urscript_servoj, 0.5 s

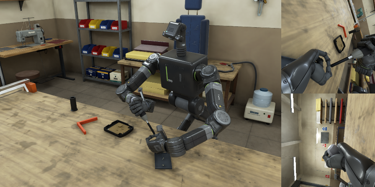R joints 66 9 -80 96 125 56 39, 550 149 257, 32 73 60, 95 -28 -16, 0, tips 36 65 102, 20 37 70, 6 35 70, -9 30 67, -21 29 65. L joints 63 40 -44 57 120 -98 22, 504 211 68, -73 -67 -12, -61 56 57, 0, tips 18 -40 106, 23 -50 108, 6 -45 63, -10 -43 56, -22 -42 51. Torso joints 184. Base. Camera 1239 922 734, -62 -69 -39, -74 67 -2
servoj([1.1539, 0.1520, -1.3934, 1.6812, 2.1842, 0.9783, 0.6824]) # right
rq_move(255) # right
set_thumb([0.036, 0.065, 0.102]) # right
set_index([0.020, 0.037, 0.070]) # right
set_middle([0.006, 0.035, 0.070]) # right
set_ring([-0.009, 0.030, 0.067]) # right
set_little([-0.021, 0.029, 0.065]) # right
servoj([1.0929, 0.6904, -0.7755, 0.9939, 2.0967, -1.7032, 0.3772]) # left
rq_move(255) # left
set_thumb([0.018, -0.040, 0.106]) # left
set_index([0.023, -0.050, 0.108]) # left
set_middle([0.006, -0.045, 0.063]) # left
set_ring([-0.010, -0.043, 0.056]) # left
set_little([-0.022, -0.042, 0.051]) # left
set_torso([0.184])
set_base([0.000, 0.000, 0.0000])

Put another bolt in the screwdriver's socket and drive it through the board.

servoj([1.1540, 0.1550, -1.3923, 1.6862, 2.1938, 0.9772, 0.6761]) # right
set_thumb([0.034, 0.072, 0.098]) # right
set_index([0.022, 0.045, 0.055]) # right
set_middle([0.005, 0.042, 0.056]) # right
set_ring([-0.010, 0.042, 0.049]) # right
set_little([-0.023, 0.041, 0.047]) # right
servoj([0.9663, 0.8330, -0.7225, 1.2670, 2.0941, -1.4160, 0.4271]) # left
set_thumb([0.020, -0.045, 0.103]) # left
set_index([0.021, -0.044, 0.104]) # left
set_middle([0.006, -0.044, 0.063]) # left
set_little([-0.021, -0.042, 0.052]) # left
set_base([0.000, 0.000, -0.0004])
